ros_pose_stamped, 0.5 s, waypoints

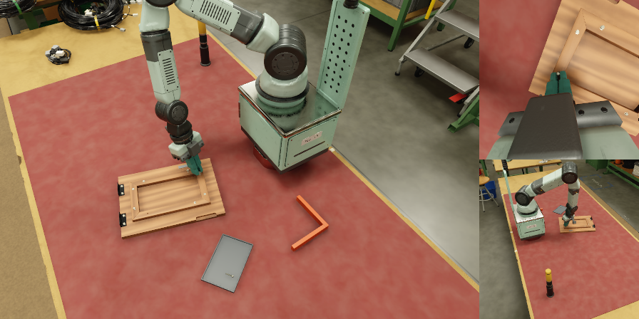R 306 -43 806, -10 29 -95, 95 32 0, 6. Camera 552 655 1690, -33 -57 -76, -86 51 -1
pose: {position: {x: 0.3063, y: -0.0426, z: 0.8059}, orientation: {x: -0.575, y: -0.803, z: -0.090, w: 0.129}}
gripper: {position: 0.0061}

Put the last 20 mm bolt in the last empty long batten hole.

gripper: {position: 0.0211}
